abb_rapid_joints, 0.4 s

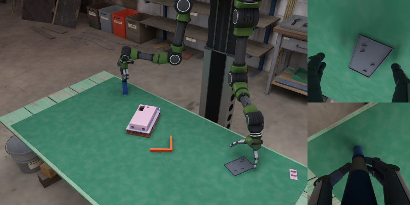R joints 49 1 100 -33 -81 -119, 320 -573 146, 3 2 -100, 34 94 3, 26, tips 0 -24 144, 12 20 147, -12 20 146. L joints 46 -1 88 -6 -60 -135, 396 486 56, 21 -30 -93, 14 95 -27, 126, tips 0 85 140, 12 -83 141, -12 -84 141. Torso joints 735. Base. Camera 1633 964 1231, -61 -57 -55, -68 73 -1
T_ROB_R: MoveAbsJ [48.6,0.9,100.1,-32.8,-81.0,-118.9], vmax, fine, tool0;
T_ROB_R: g_MoveTo 26.3;
T_ROB_R: Set_thumb [0.0,-23.6,144.4];
T_ROB_R: Set_index [11.5,19.9,146.5];
T_ROB_R: Set_middle [-11.5,19.7,146.4];
T_ROB_L: MoveAbsJ [45.8,-1.1,87.8,-6.0,-59.8,-135.3], vmax, fine, tool0;
T_ROB_L: g_MoveTo 126.1;
T_ROB_L: Set_thumb [0.0,84.9,139.7];
T_ROB_L: Set_index [11.5,-83.5,141.1];
T_ROB_L: Set_middle [-11.5,-83.5,141.1];
Set_torso [735.1];
Set_base [0.0,0.0,0.0];

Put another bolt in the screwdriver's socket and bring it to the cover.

T_ROB_R: MoveAbsJ [48.6,0.9,100.2,-32.9,-80.9,-118.9], vmax, fine, tool0;
T_ROB_R: g_MoveTo 11.4;
T_ROB_R: Set_thumb [0.0,-4.7,137.6];
T_ROB_R: Set_index [11.5,-0.8,138.5];
T_ROB_R: Set_middle [-11.5,2.4,140.4];
T_ROB_L: MoveAbsJ [41.7,-0.5,85.6,-11.1,-56.4,-143.4], vmax, fine, tool0;
T_ROB_L: Set_thumb [0.0,85.0,139.6];
T_ROB_L: Set_index [11.5,-83.8,141.0];
T_ROB_L: Set_middle [-11.5,-83.9,141.0];
Set_base [0.1,-0.1,0.0];
